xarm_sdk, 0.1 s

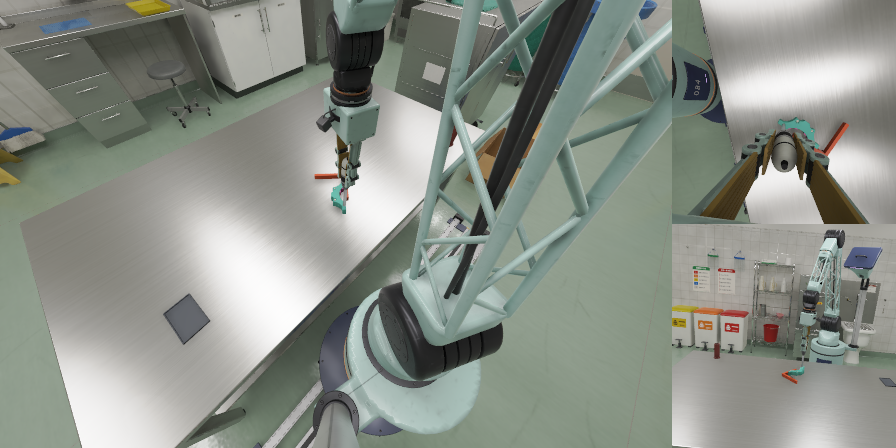R 466 -110 178, 2 -2 -100, 100 -5 2, 34. Base. Head -30 56. Camera 41 174 666, 48 -28 -83, -50 -86 0
arm.set_servo_cartesian([465.9, -110.4, 177.6, 178.6, 0.8, 87.2])
arm.set_gripper_position(165)
base.move(0.0, 0.0, 0.0)
head.move(-30.2, 56.0)

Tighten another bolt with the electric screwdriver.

arm.set_servo_cartesian([465.9, -110.4, 175.3, 178.4, 0.9, 87.2])
arm.set_gripper_position(0)
base.move(0.0, -0.1, 0.0)
